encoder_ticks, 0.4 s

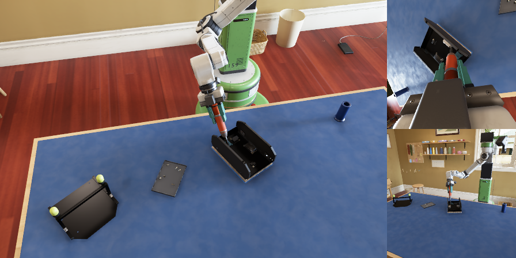R joints 104 45 -85 109 63 -78 19, 732 -324 912, 49 23 -84, -26 -88 -40, 30. Torso joints 505. Base. Camera 1539 -594 1819, -64 13 -75, 20 98 0
3233,2565,1078,3291,2768,1166,2259,30,505,0,0,2048

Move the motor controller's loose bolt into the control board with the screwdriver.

3247,2554,1079,3285,2779,1178,2235,0,505,0,0,2048
